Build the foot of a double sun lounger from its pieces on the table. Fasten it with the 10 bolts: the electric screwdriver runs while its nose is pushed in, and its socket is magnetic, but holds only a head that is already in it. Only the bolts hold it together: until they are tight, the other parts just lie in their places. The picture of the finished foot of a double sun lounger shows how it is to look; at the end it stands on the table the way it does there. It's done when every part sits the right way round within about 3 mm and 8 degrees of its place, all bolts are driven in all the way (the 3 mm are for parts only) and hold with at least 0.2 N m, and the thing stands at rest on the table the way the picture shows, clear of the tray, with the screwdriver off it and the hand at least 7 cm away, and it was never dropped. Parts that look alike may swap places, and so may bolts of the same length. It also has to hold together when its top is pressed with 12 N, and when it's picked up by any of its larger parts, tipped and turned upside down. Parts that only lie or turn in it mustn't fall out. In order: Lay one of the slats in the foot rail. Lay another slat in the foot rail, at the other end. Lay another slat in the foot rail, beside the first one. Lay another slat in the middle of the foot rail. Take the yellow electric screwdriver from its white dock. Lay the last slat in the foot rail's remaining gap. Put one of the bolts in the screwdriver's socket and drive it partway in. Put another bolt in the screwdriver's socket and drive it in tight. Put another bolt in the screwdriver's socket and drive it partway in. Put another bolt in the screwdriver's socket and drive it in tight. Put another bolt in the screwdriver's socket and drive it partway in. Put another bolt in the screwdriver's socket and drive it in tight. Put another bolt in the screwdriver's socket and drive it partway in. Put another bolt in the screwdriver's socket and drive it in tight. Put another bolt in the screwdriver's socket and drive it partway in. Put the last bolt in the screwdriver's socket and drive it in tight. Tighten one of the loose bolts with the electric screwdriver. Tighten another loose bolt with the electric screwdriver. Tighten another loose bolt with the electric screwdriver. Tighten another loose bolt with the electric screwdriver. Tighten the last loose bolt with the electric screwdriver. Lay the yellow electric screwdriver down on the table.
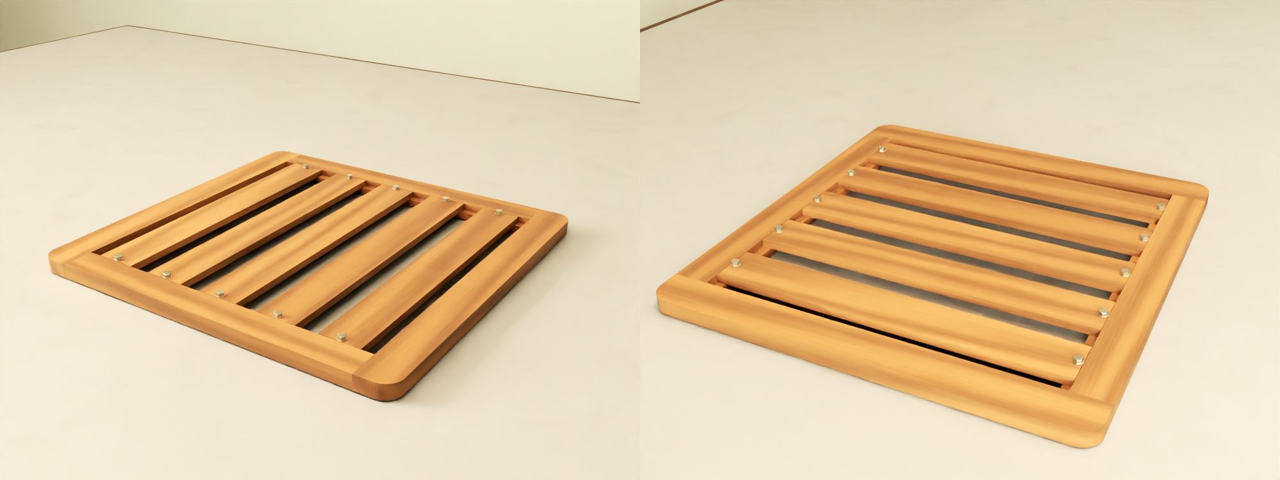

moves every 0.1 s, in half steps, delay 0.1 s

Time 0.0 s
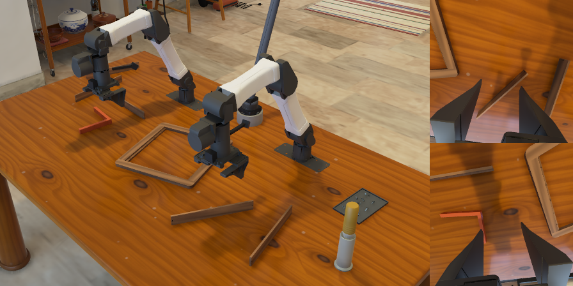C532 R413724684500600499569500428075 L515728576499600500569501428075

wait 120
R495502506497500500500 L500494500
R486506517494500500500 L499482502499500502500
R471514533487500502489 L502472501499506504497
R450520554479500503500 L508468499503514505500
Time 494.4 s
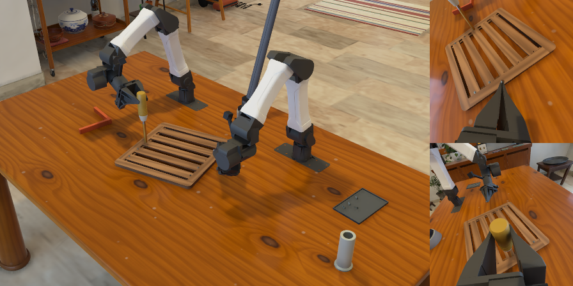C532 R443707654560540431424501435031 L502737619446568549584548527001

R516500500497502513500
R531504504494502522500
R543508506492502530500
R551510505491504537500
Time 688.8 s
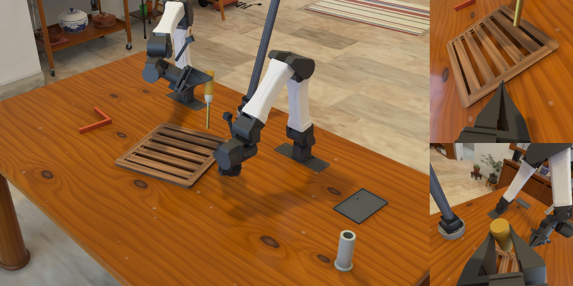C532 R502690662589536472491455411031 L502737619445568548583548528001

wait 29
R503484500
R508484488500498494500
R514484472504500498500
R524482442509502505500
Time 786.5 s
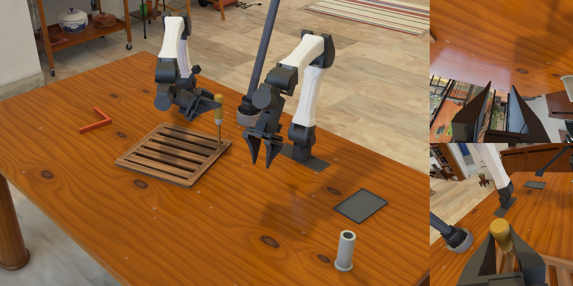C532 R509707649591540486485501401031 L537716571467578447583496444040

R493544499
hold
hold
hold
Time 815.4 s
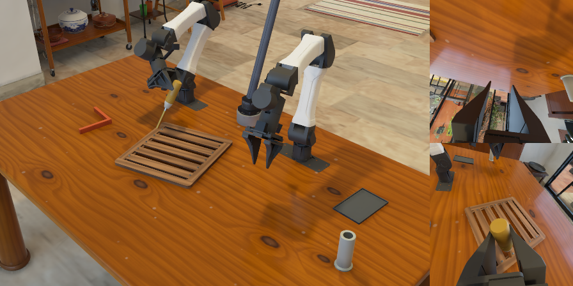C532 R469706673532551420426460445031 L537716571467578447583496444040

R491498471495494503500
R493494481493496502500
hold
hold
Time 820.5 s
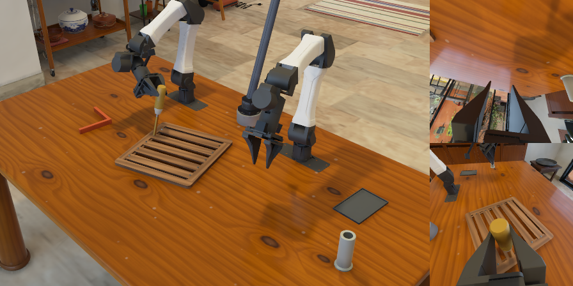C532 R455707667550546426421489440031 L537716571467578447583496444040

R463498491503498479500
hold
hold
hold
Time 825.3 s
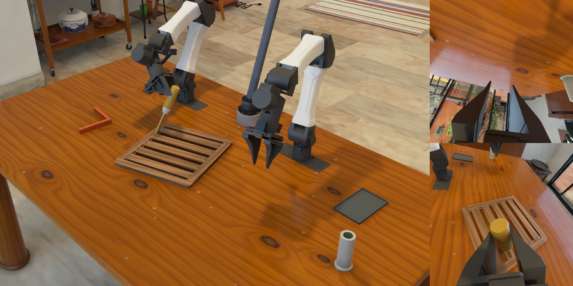C532 R468708669533553422427462444031 L537716571467578447583496444040

hold
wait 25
R500490497
R500492497492496501500
R501496498
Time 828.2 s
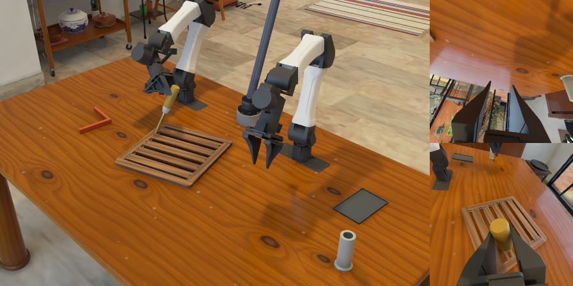C532 R468709669533553422427462444031 L537716571467578447583496444040

R503498497
R503500497
R501498498494498500500
R498496499496498502500
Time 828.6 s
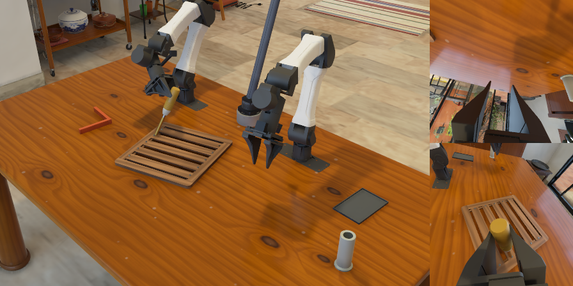C532 R468711669533552422427462444031 L537716571467578447583496444040

R493496496496500505500
R488496495496502505500
R485498492496502507500
R474494490499502502500
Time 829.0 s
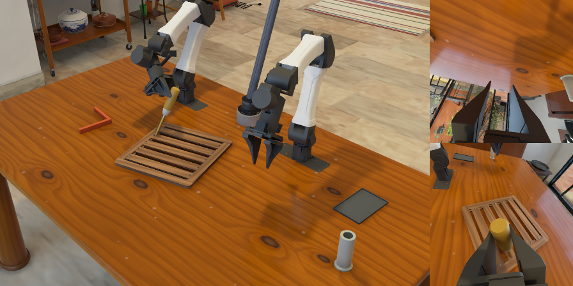C532 R467710670533552421426462444031 L537716571467578447583496444040

R455488487505498486500
R438484486509496471500
R430486486510494461500
R430490486509496460500
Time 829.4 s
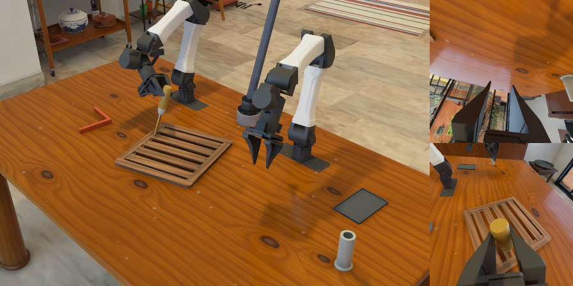C532 R460708668543550425423477441031 L537716571467578447583496444040

R434494488509498460500
R445498490506498468500
R468500494503498484500
R487502497501500496500
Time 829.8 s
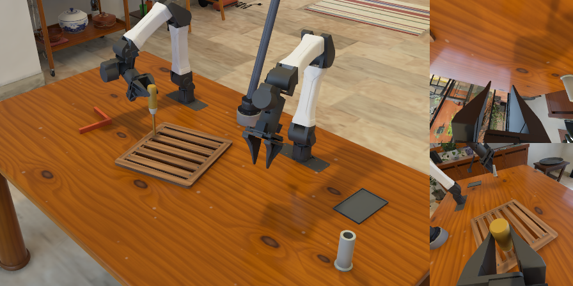C532 R449706666557540428421501439031 L537716571467578447583496444040

hold
hold
hold
hold
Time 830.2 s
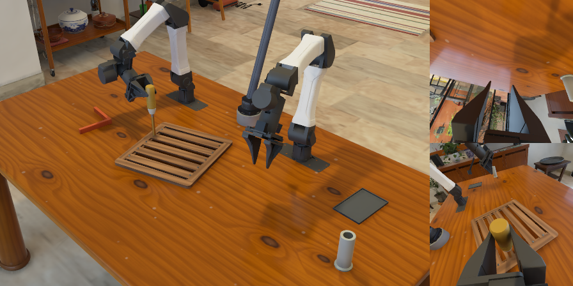C532 R449706666557540428421502439031 L537716571467578447583496444040

hold
hold
hold
hold
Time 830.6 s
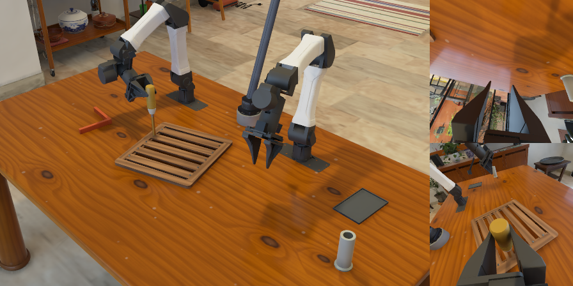C532 R449706666557540428421502439031 L537716571467578447583496444040

hold
hold
hold
hold
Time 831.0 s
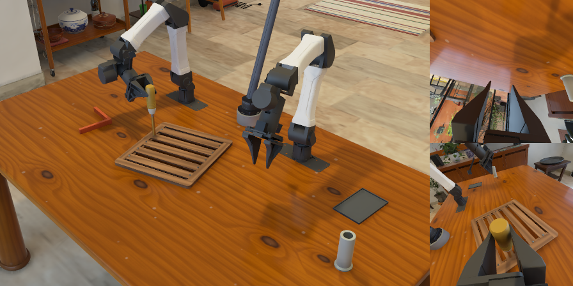C532 R449706666557540428421502439031 L537716571467578447583496444040

hold
hold
hold
hold
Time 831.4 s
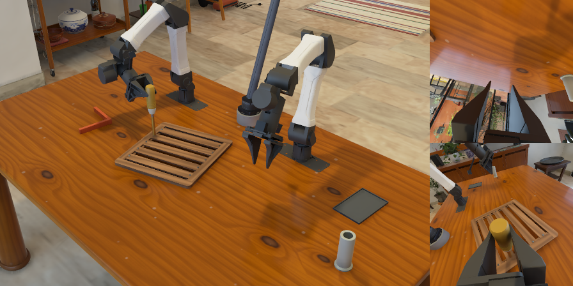C532 R449706666557540428421502439031 L537716571467578447583496444040

hold
hold
hold
hold
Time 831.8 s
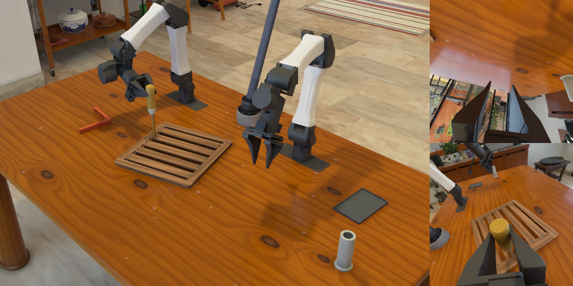C532 R449706666557540428421502439031 L537716571467578447583496444040

hold
hold
hold
hold
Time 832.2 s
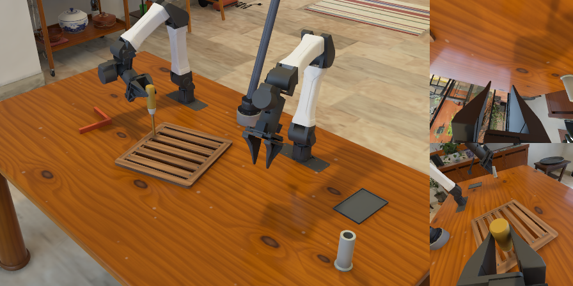C532 R449706666557540428421502439031 L537716571467578447583496444040

hold
R499508502502500504500
R499516502503498505500
R499526502508498507500
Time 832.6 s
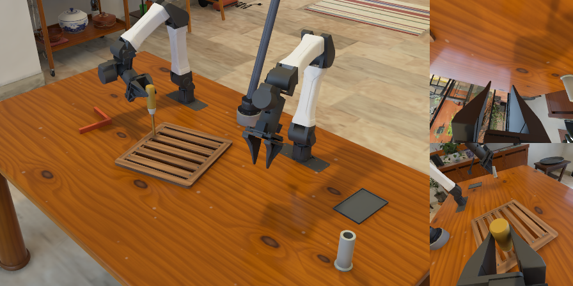C532 R449707666557540428421502439031 L537716571467578447583496444040

R497536503511498509500
R498542506515500510500
R498544509518500510500
R498542509519500509500
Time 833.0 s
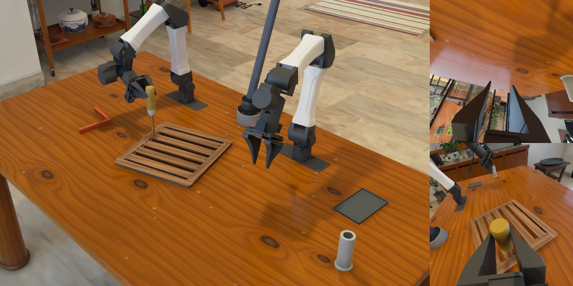C532 R448708666556541428421500439031 L537716571467578447583496444040

R499542510
hold
R501542508
hold
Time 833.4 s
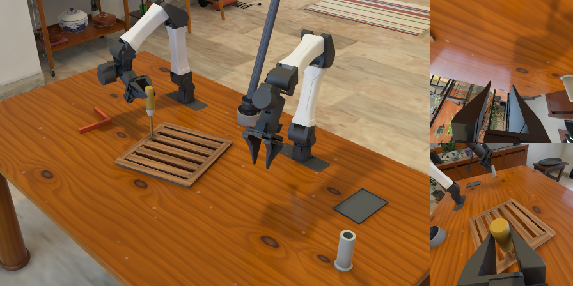C532 R448709666556542428421500439031 L537716571467578447583496444040

R501536508
R502534507518498507500
R500534506
R496534505514498512500
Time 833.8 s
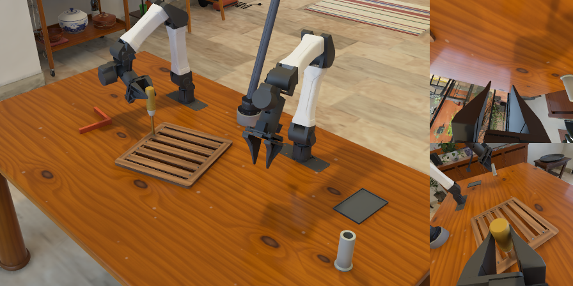C532 R449709666557542429421504439031 L537716571467578447583496444040

hold
R493540505
hold
hold
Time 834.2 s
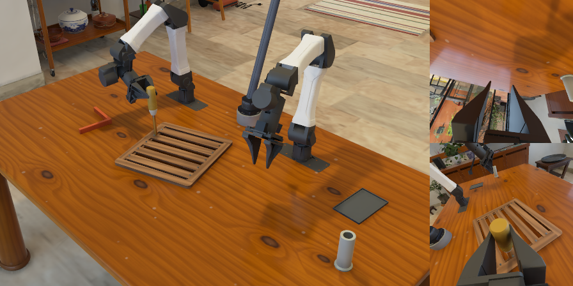C532 R449709666558540429421505439031 L537716571467578447583496444040

hold
R492542506
hold
hold
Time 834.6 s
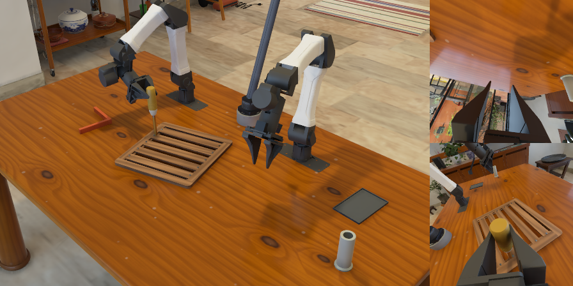C532 R449709666558540429421505439031 L537716571467578447583496444040

R493542505
hold
hold
R493536505513498519500
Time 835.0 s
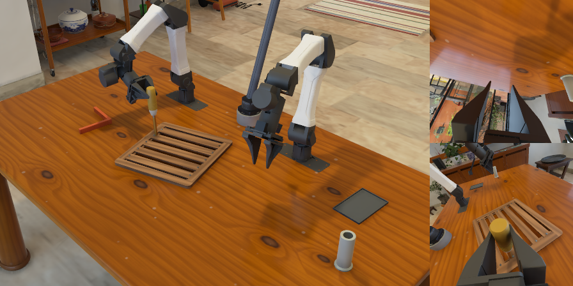C532 R449709666558540429421505439031 L537716571467578447583496444040

R495528503510498516500
R496518502507498514500
R496508499502498513500
R496500499499500510500
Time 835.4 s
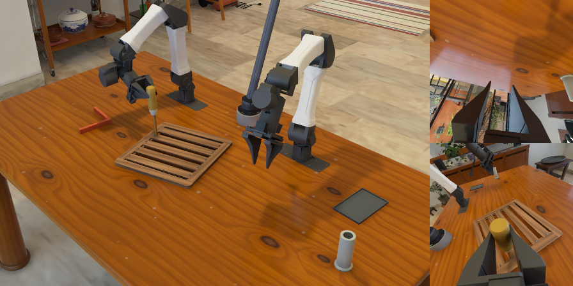C532 R449708666558539428421505439031 L537716571467578447583496444040

R497494497495500509500
R497492497
hold
R497494497493498505500
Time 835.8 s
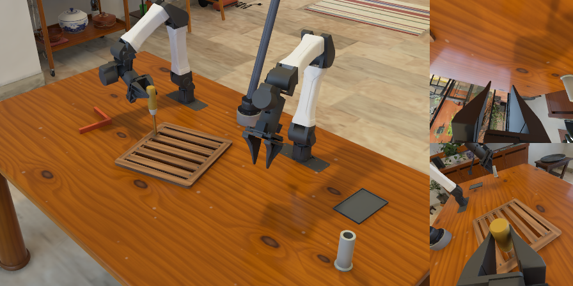C532 R449707666557540428421505439031 L537716571467578447583496444040

hold
hold
hold
hold
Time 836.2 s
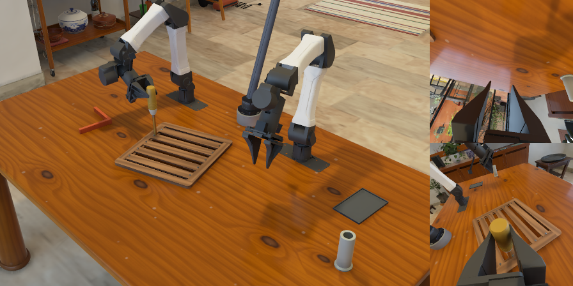C532 R449708666557540429421504439031 L537716571467578447583496444040

hold
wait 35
R498492496492500503500
hold
R505492497491500508500
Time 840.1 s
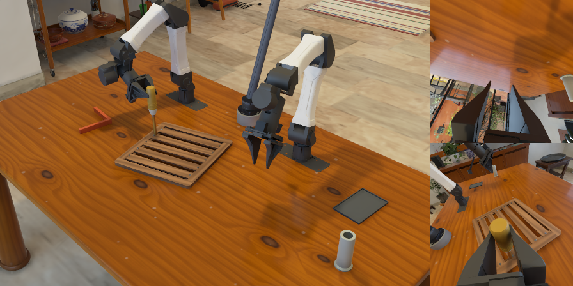C532 R449707666557540429421504439031 L537716571467578447583496444040

R513494498489500512500
R524496500487500521500
R537498503485500529500
R547504507484500539500
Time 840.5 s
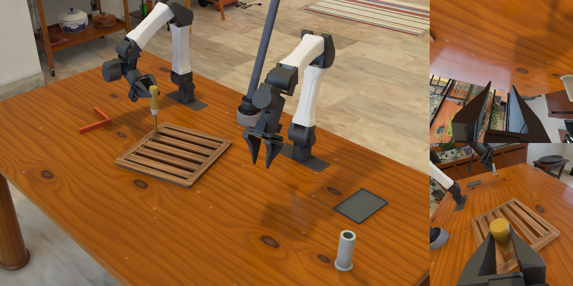C532 R454708667553543427420495440031 L537716571467578447583496444040

R552510508486502543500
R550512507486502543500
R544510507487504539500
R534504506488504532500
